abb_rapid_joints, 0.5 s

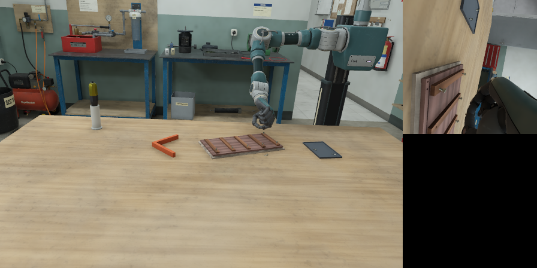R joints 81 91 -120 89 -100 -12 123, 500 -566 66, 61 -55 -57, 68 74 1, 0, tips 18 39 106, 19 52 108, 7 43 71, -10 41 63, -21 40 58. Torso joints 663. Base. Camera 1695 -832 527, -92 2 -38, 1 100 4
MoveAbsJ [81.3,91.1,-120.3,88.8,-100.4,-12.4,123.0], vmax, fine, tool0;
g_MoveTo 0.0;
Set_thumb [17.5,39.4,106.3];
Set_index [19.0,52.1,107.9];
Set_middle [6.7,43.2,71.4];
Set_ring [-9.6,40.6,63.5];
Set_little [-20.7,39.6,57.6];
Set_torso [663.0];
Set_base [0.0,0.0,0.0];

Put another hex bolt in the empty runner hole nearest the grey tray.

MoveAbsJ [74.4,86.8,-123.0,72.8,-134.3,-36.5,149.5], vmax, fine, tool0;
g_MoveTo 0.6;
Set_thumb [17.7,40.4,105.3];
Set_index [19.0,51.0,108.1];
Set_middle [6.7,43.3,71.6];
Set_ring [-9.6,40.7,62.7];
Set_little [-20.6,39.6,57.7];
